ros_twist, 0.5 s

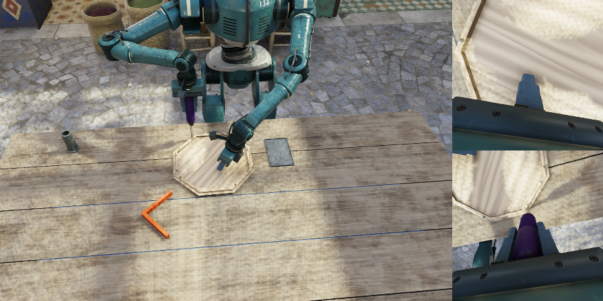R 342 -236 179, 0 0 -100, -1 -100 0, 33. L 515 -134 24, -2 -37 -93, -87 47 -17, 0. Base. Camera 1358 -194 1064, -66 6 -75, 9 100 0

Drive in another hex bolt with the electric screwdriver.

right_twist: {linear: {x: 0.001, y: 0.000, z: 0.000}, angular: {x: 0.00, y: 0.00, z: 0.00}}
right_gripper: {position: 0.000}
left_twist: {linear: {x: 0.000, y: 0.000, z: 0.000}, angular: {x: 0.00, y: 0.00, z: 0.00}}
left_gripper: {position: 0.000}
cmd_vel: {linear: {x: 0.000, y: 0.000}, angular: {z: 0.000}}
